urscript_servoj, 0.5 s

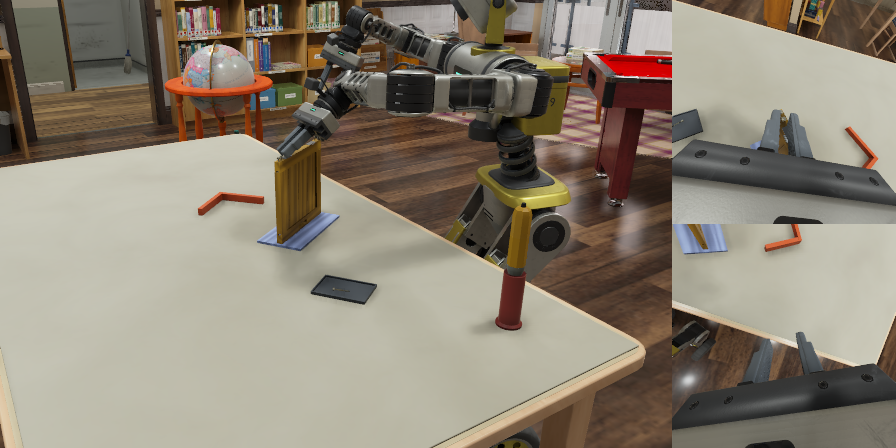R joints 103 83 -80 129 -93 89 -13, 388 -320 274, 42 0 -91, 78 -50 37, 34. L joints 96 23 -99 105 -138 96 -75, 547 104 224, 75 30 -59, 38 -92 1, 12. Torso joints 367. Base. Camera 653 1447 613, -15 -91 -39, -99 16 0
servoj([1.7940, 1.4463, -1.3946, 2.2576, -1.6156, 1.5618, -0.2338]) # right
rq_move(177) # right
servoj([1.6737, 0.4013, -1.7303, 1.8348, -2.4129, 1.6809, -1.3071]) # left
rq_move(227) # left
set_torso([0.367])
set_base([0.000, 0.000, 0.0000])

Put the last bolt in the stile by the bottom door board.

servoj([1.7944, 1.4454, -1.3943, 2.2581, -1.6156, 1.5626, -0.2325]) # right
servoj([1.7474, 0.4534, -1.6805, 1.8741, -2.3458, 1.7124, -1.3582]) # left
rq_move(220) # left
